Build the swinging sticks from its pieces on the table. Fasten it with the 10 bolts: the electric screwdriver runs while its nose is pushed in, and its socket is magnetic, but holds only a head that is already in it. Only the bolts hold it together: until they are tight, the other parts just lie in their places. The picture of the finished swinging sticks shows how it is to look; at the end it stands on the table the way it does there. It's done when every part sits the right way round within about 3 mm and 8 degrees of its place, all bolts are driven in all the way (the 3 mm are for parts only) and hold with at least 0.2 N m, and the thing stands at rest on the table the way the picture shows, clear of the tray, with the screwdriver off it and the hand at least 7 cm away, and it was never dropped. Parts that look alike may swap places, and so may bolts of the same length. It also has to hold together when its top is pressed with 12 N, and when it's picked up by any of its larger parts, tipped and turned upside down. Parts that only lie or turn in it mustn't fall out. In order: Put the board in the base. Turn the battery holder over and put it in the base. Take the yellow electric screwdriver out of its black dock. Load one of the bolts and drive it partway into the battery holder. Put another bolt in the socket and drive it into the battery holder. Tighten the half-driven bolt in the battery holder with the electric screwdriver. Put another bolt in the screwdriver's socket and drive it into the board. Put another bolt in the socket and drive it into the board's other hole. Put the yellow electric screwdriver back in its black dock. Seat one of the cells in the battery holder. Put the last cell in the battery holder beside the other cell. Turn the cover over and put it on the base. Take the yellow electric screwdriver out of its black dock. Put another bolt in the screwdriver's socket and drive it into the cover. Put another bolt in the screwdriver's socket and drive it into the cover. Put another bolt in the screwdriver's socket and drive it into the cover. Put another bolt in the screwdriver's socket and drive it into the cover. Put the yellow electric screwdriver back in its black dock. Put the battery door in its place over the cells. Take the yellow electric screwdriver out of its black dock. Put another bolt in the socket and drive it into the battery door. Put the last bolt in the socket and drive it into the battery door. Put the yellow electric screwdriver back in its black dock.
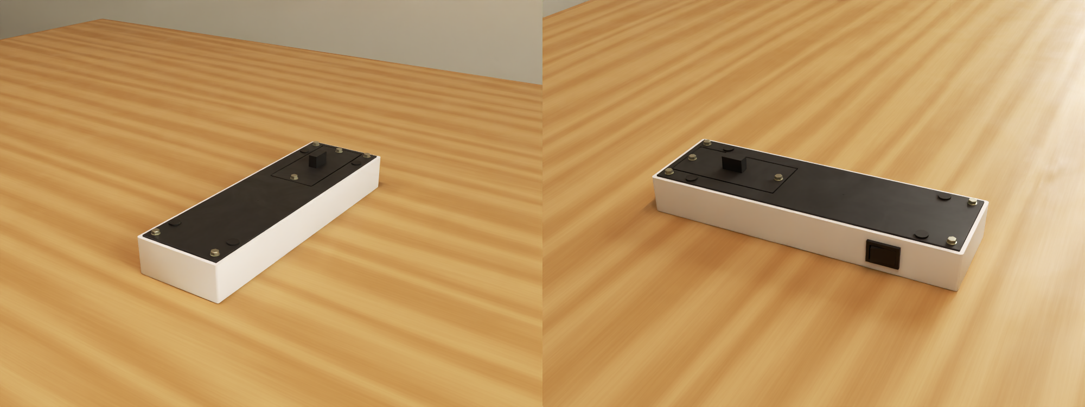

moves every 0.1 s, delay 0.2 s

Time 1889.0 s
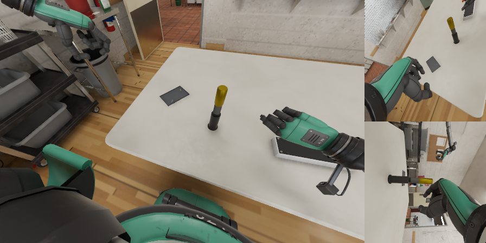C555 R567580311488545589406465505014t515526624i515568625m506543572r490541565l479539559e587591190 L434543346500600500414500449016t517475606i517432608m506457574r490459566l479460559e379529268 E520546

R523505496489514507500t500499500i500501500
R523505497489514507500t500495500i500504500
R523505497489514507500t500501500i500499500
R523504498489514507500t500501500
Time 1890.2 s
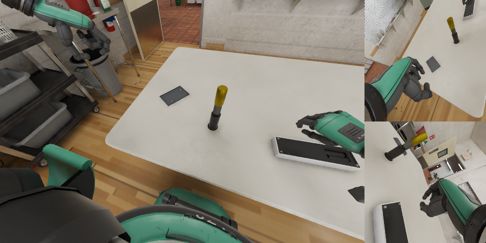C555 R598589306514583555444461573000t517541620i517553620m506543571r490540564l479539557e592587186 L434543346500600500414500449016t517475606i517432608m506457574r490459566l479460559e379529268 E520546

R524506497489514507500i497514505m500500505r500501503l500500502
R523506498489514507500t499486504r499501503
R524506498488514507500r500500502l500500502
R524505498488514507500
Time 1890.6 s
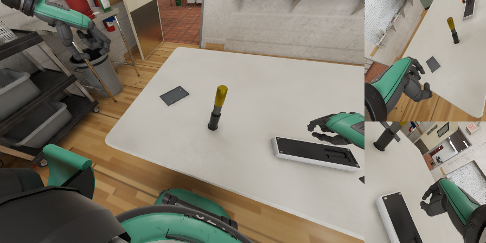C555 R607591304514591538464469588003t515534623i516561624m507543572r490540564l479539557e596586189 L434543346500600500414500449016t517475606i517432608m506457574r490459566l479460559e379529268 E520546

R525505497489514507500
R524505497489514507500
R525505497489514507500
R523505498490513507500
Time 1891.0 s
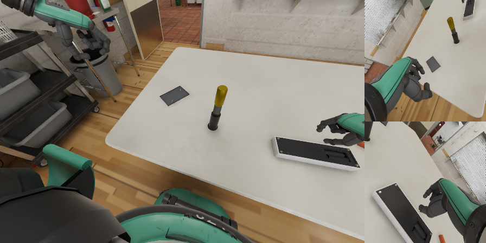C555 R617594303510597520485481597012t515528624i515566626m507543574r490540566l479539559e601584194 L434543346500600500414500449016t517475606i517432608m506457574r490459566l479460559e379529268 E520546

R521505498491511506500
R515504498493508504500
R510503499495506502500
R505501499
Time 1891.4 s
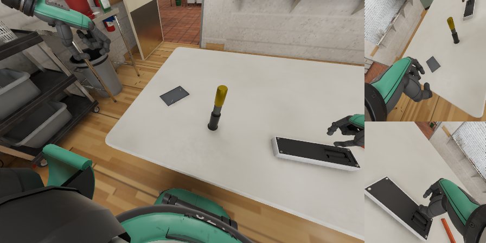C555 R625596301504600507502493600012t515528624i515566626m507543574r490540566l479539559e605581200 L434543346500600500414500449016t517475606i517432608m506457574r490459566l479460559e379529268 E520546

hold
R500500500500500500500
hold
hold
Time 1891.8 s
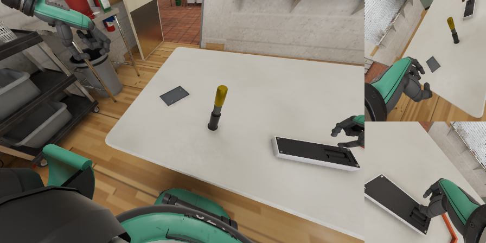C555 R629597301501600500509500600012t515528624i515566626m507543574r490540566l479539559e607580201 L434543346500600500414500449016t517475606i517432608m506457574r490459566l479460559e379529268 E520546

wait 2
B500497500
B499493500
B498488500
B498484500
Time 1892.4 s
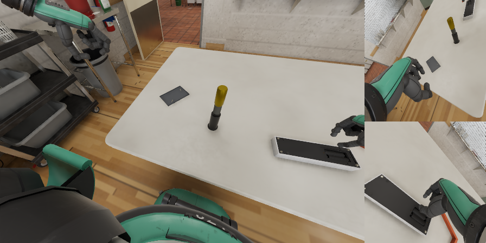C555 R629597301501600500509500600012t515528624i515566626m507543574r490540566l479539559e607580201 L434543346500600500414500449016t517475606i517432608m506457574r490459566l479460559e379529267 E520546

B498478500
B497473500
B496469500
B496465500
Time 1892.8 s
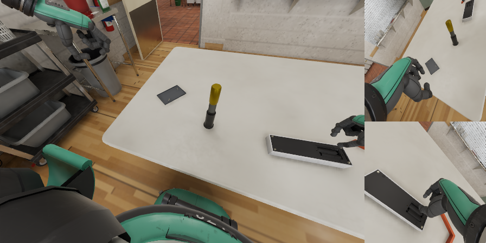C554 R628598296501600500510500600012t515528624i515566626m507543574r490540566l479539559e605580197 L433543343500600500414500450016t517475606i517432608m506457574r490459566l479460559e378530265 E520546

B495461500
B495456500
B494453500
B494449500
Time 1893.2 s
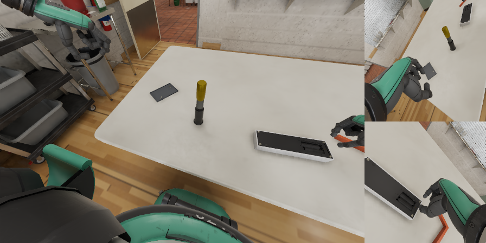C555 R629601302501600500510500600012t515528624i515566626m507543574r490540566l479539559e607583203 L434547348500600500414500450016t517475606i517432608m506457574r490459566l479460559e379533270 E520546

B493446500
B493443500
B493441500
B493439500
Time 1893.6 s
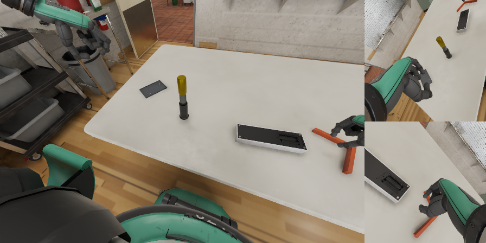C555 R627598294501600500510500599012t515528624i515566626m507543574r490540566l479539559e604581194 L433544341500600500413500450016t517475606i517432608m506457574r490459566l479460559e378530263 E520546

B493437500
B492435500
B492434500
B492433500
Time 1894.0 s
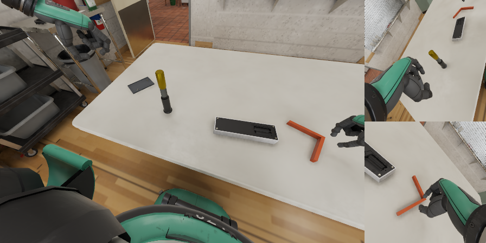C555 R631601298501600500510500600012t515528624i515566626m507543574r490540566l479539559e609583199 L437546344500600500414500450016t517475606i517432608m506457574r490459566l479460559e382532266 E520546

B492433499
B492433499
B492434500
B492434500
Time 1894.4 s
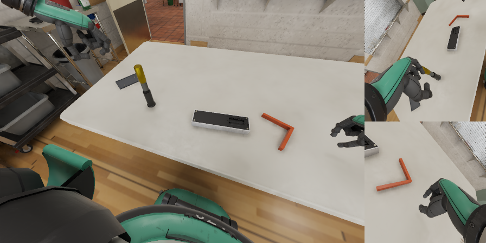C554 R630600297501600500510500600012t515528624i515566626m507543574r490540566l479539559e607582197 L436545343500600500414500450016t517475606i517432608m506457574r490459566l479460559e380531265 E520546

B492435500
B492437500
B492439500
B493441500
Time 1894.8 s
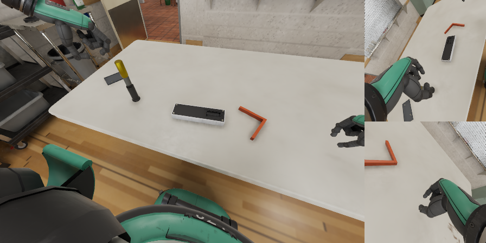C555 R626599297501600500510500600012t515528624i515566626m507543574r490540566l479539559e607582196 L432545343500600500414500449016t517475606i517432608m506457574r490459566l479460559e379531263 E520546

B494444500
B494447500
B493450500
B494453500
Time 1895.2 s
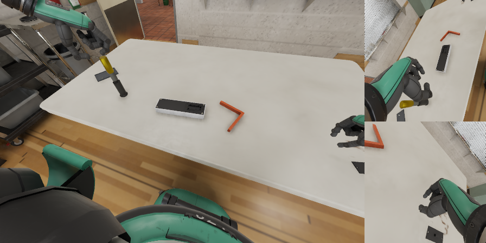C554 R630597297501600500509499600012t515528624i515566626m507543574r490540566l479539559e608579198 L435542342500600500414500449016t517475606i517432608m506457574r490459566l479460559e380528264 E520546

B495457500
B496460500
B496465500
B496469500
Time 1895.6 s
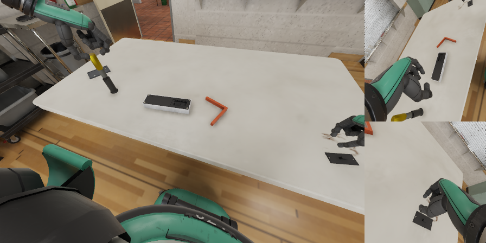C555 R625600296501600501510499599012t515528624i515566626m507543574r490540566l479539559e602582197 L431545342500600500413500450016t517475606i517432608m506457574r490459566l479460559e375531265 E520546

B496474500
B497478500
B498484500
B499489500
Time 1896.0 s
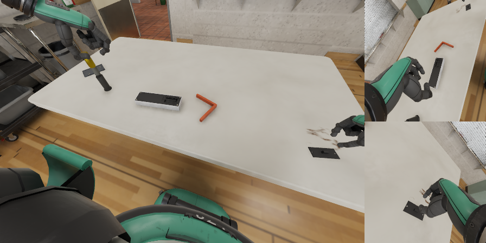C554 R629598298501600500509500600012t515528624i515566626m507543574r490540566l479539559e606580198 L434543343500600500414500449016t517475606i517432608m506457574r490459566l479460559e379530265 E520546

B499494500
hold
hold
hold
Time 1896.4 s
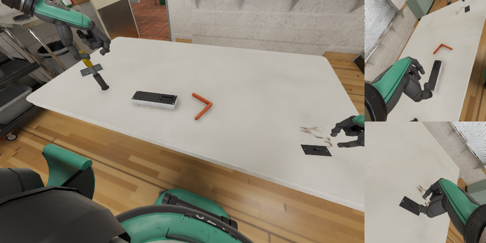C555 R625599296501600500512499599012t515528624i515566626m507543574r490540566l479539559e600581197 L432544347500600500412500452016t517475606i517432608m506457574r490459566l479460559e375530271 E520546

hold
hold
hold
hold
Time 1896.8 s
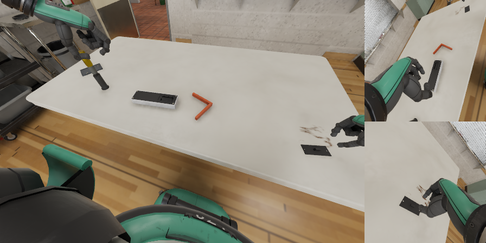C555 R625599296501600500512500599012t515528624i515566626m507543574r490540566l479539559e600581197 L432544347500600500412500452016t517475606i517432608m506457574r490459566l479460559e375530271 E520546

hold
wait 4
R500503500
R500508500
R501513500
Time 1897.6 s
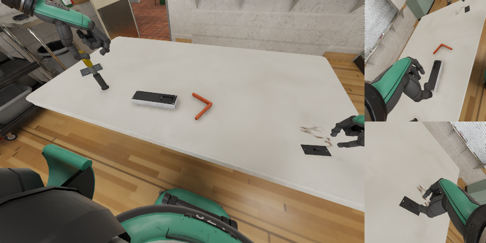C555 R625599296501600500512500599012t515528624i515566626m507543574r490540566l479539559e600581197 L432544347500600500412500452016t517475606i517432608m506457574r490459566l479460559e375530271 E520546

R501517500
R500517500
R500514500500500501500
R500508500
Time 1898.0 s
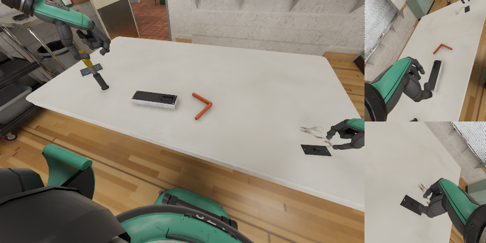C555 R626604296501600500512500599012t515528624i515566626m507543574r490540566l479539559e599582197 L432544347500600500412500452016t517475606i517432608m506457574r490459566l479460559e375530271 E520546

R500504500
hold
hold
hold
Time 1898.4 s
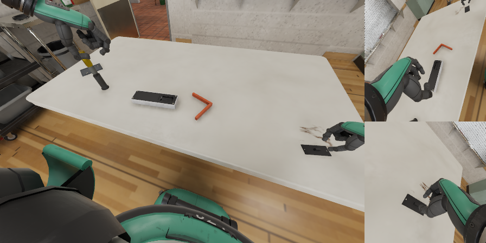C555 R626607296500600500512500599012t515528624i515566626m507543574r490540566l479539559e597583196 L432544347500600500412500452016t517475606i517432608m506457574r490459566l479460559e375530271 E520546

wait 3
E491501
E468505
E434510
E399515
E372518
E359520
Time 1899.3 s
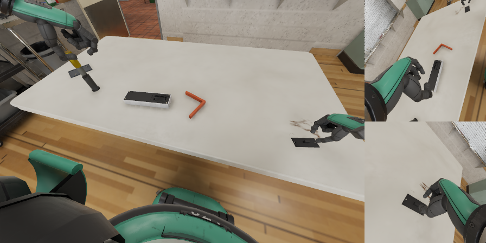C555 R622607304500600500507500600012t515528624i515566626m507543574r490540566l479539559e599583202 L425544343500600500415500447016t517475606i517432608m506457574r490459566l479460559e373530264 E517546

E360520
E377518
E408514
E445508
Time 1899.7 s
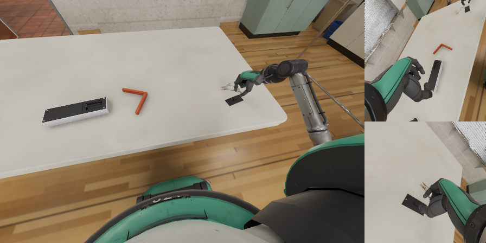C559 R571605357500600500454500589012t515528624i515566626m507543574r490540566l479539559e603580258 L382541290500600500455500411016t517475606i517432608m506457574r490459566l479460559e377528195 E484551

hold
hold
hold
hold
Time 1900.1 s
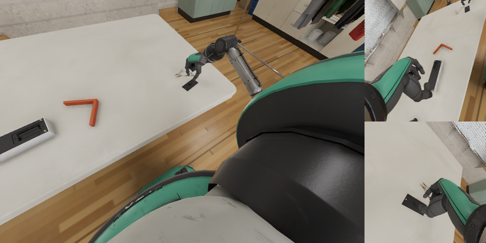C561 R526610374500600500427500568012t515528624i515566626m507543574r490540566l479539559e590585293 L371546246500600500488500401016t517475606i517432608m506457574r490459566l479460559e400532155 E466554

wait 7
R500501500
R500504500
R501509499500499499500
R501513499
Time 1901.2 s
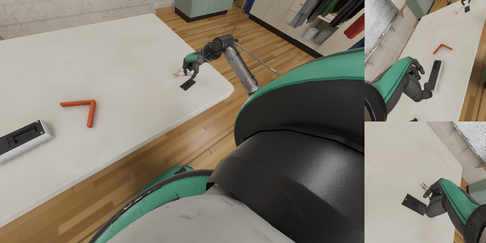C561 R523610374500600500425500567012t515528624i515566626m507543574r490540566l479539559e589585294 L371546244500600500490500401016t517475606i517432608m506457574r490459566l479460559e401532153 E465554

R502516499
R501518499500500499500
R501517499
R500513499
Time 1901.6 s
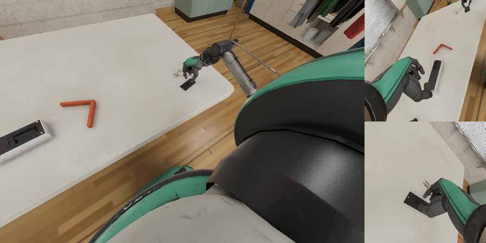C561 R523615374501600500425500566012t515528624i515566626m507543574r490540566l479539559e589586293 L371546244500600500490500401016t517475606i517432608m506457574r490459566l479460559e401532153 E465554

R500508500
R500504500
R500502500
hold
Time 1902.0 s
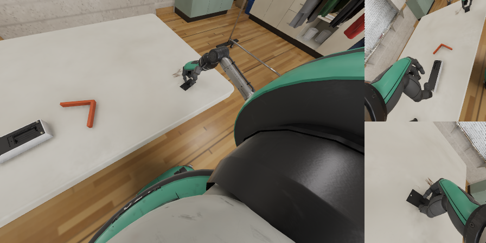C561 R523620374501600500425501566012t515528624i515566626m507543574r490540566l479539559e589587291 L371546244500600500490500401016t517475606i517432608m506457574r490459566l479460559e401532153 E465554

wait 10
R500501500
hold
R500502500
R500500500
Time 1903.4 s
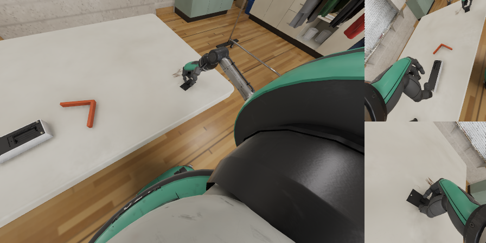C561 R523621374501600500425501566012t515528624i515566626m507543574r490540566l479539559e589587291 L371546244500600500490500401016t517475606i517432608m506457574r490459566l479460559e401532153 E465554

hold
hold
hold
hold
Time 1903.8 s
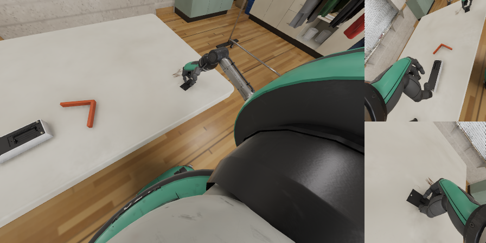C561 R523621374501600500425501566012t515528624i515566626m507543574r490540566l479539559e589587291 L371546244500600500490500401016t517475606i517432608m506457574r490459566l479460559e401532154 E465554

hold
hold
Rt500505500i500496500
Rt500506500i501495500
Ri501494500
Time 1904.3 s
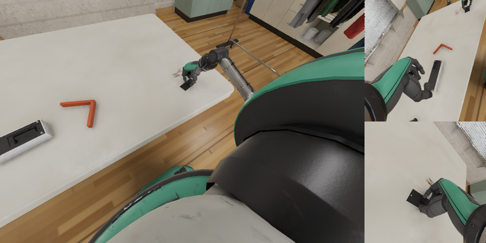C561 R523621374501600500425501566012t515528624i515566626m507543574r490540566l479539559e589587291 L371546244500600500490500401016t517475606i517432608m506457574r490459566l479460559e401532153 E465554

Rt500505500
Rt500505500i499500500
Rt500505500i500501500
Rt500505500
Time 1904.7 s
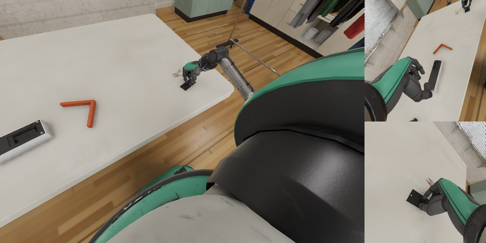C561 R523621374501600500425501566003t515534625i516560626m507543574r490540566l479539559e589587291 L371546244500600500490500401016t517475606i517432608m506457574r490459566l479460559e401532153 E465554

Rt500503499i501496499m500500499
R500500500m500500498r500500498l500500499
Rt500502499i500495499m500500497l500500498
Rm500500497r500500497
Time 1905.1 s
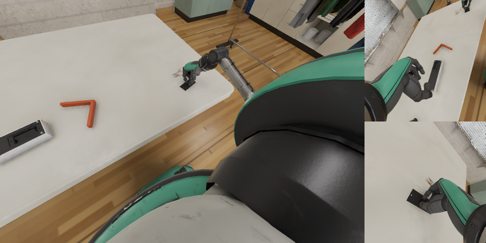C561 R523621374501600500425501566000t515538625i516561626m507543574r490540566l479539559e589587291 L371546244500600500490500401016t517475606i517432608m506457574r490459566l479460559e401532154 E465554

Rt500503499l500500498
hold
hold
hold
Rt501506499i501495499m500500498r499501499l500501499
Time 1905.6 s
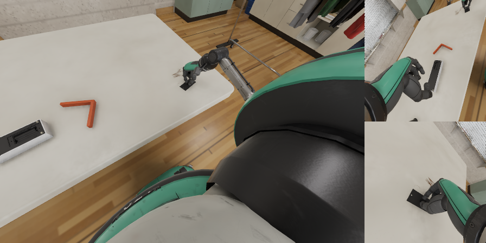C561 R523621374501600500425501566000t515538624i516558625m507544571r491540563l479539557e589587291 L371546244500600500490500401016t517475606i517432608m506457574r490459566l479460559e401532153 E465554

Rt501506498m500500497r499501498l500501498
hold
Rm500500498r500501498
Rl501500499
Rm500500499
Rr500500499
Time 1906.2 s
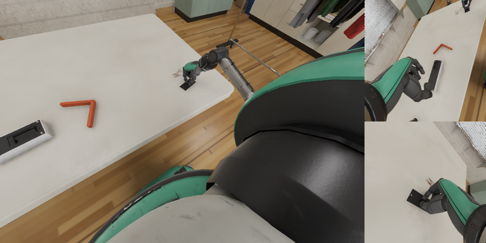C561 R523621374501600500425501566000t515539624i516558626m507544567r490542560l478540555e589587291 L371546244500600500490500401016t517475606i517432608m506457574r490459566l479460559e401532153 E465554

Rm500500499
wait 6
Ri500495498
hold
Ri501495498
Rt500505499
hold
hold
hold
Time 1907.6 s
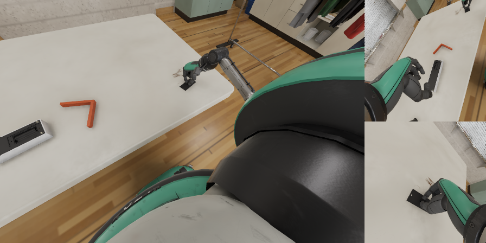C561 R523621374501600500425501566000t515538624i516557625m507544567r490542559l479540554e589587291 L371546244500600500490500401016t517475606i517432608m506457574r490459566l479460559e401532153 E465554

hold
hold
hold
hold
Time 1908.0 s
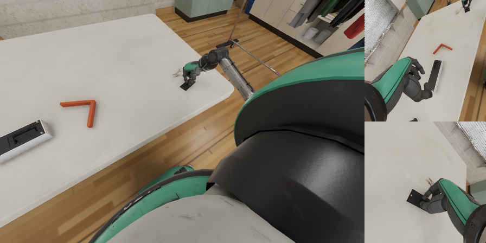C561 R523621374501600500425501566000t515538624i516557625m507544567r490542559l479540554e589587291 L371546244500600500490500401016t517475606i517432608m506457574r490459566l479460559e401532153 E465554

hold
Rt501506498
hold
hold
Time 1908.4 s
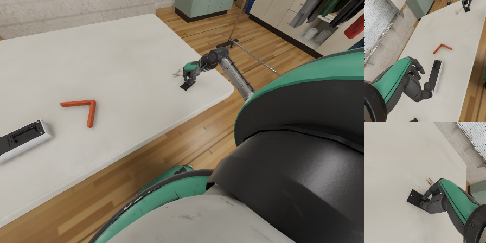C561 R523621374501600500425501566000t515538624i516557625m507544567r490542559l479540554e589587291 L371546244500600500490500401016t517475606i517432608m506457574r490459566l479460559e401532153 E465554

Rt501505499
hold
Rt501505498
hold
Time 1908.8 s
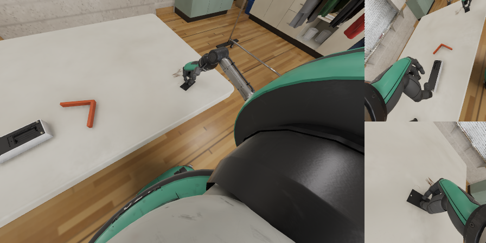C561 R523621374501600500425501566000t515539624i516558625m507544567r490542559l479540554e589587291 L371546244500600500490500401016t517475606i517432608m506457574r490459566l479460559e401532153 E465554

hold
hold
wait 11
R500497500
R500493500
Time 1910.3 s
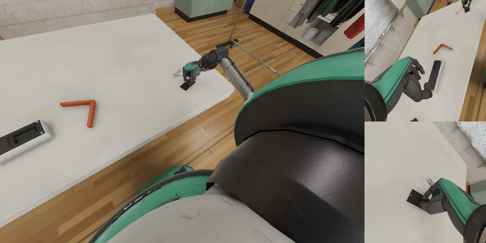C561 R523621374501600500425501566000t515538624i516557625m507544567r490542559l479540554e589587291 L371546244500600500490500401016t517475606i517432608m506457574r490459566l479460559e401532153 E465554

R500486499
R499480498
R494477495
R487477491499501500500
